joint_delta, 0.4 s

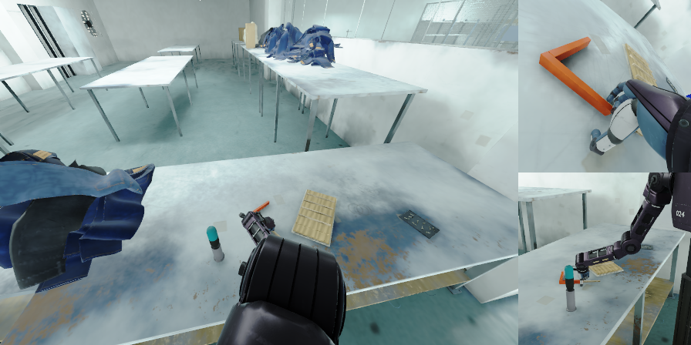R joints 0 25 35 54 -19 -65 90, 218 -574 3, 0 0 -100, -49 -87 0, 37, tips 12 6 95, 13 74 96, 5 36 62, -9 34 55, -18 33 50. Torso joints 816. Base. Head -70 39. Camera 78 -84 789, 26 -73 -63, -94 -33 0

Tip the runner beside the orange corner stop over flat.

R502493496507494494505501t500499500i500500500m500500499r500500500l500500500 B500500500 E500500
